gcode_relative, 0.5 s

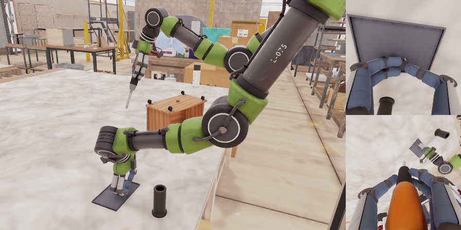R 705 21 357, -1 44 -90, -82 51 26, 20, tips 0 -18 145, 12 19 146, -12 18 146. L 565 249 9, 0 -1 -100, 19 -98 1, 5, tips 0 11 127, 12 -11 129, -12 -11 129. Base. Camera 69 776 565, 48 -80 -35, -85 -53 4

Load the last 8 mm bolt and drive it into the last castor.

T1 G91 G1 X0.0 Y0.0 Z0.0 A0.0 B0.0 C0.0 S5.1
T2 G91 G1 X-0.9 Y0.5 Z-6.4 A0.0 B0.0 C0.0 S10.3
T2 M100 (thumb) 0.0 4.5 3.4
T2 M100 (index) 0.0 -3.3 2.1
T2 M100 (middle) 0.0 -2.3 2.1
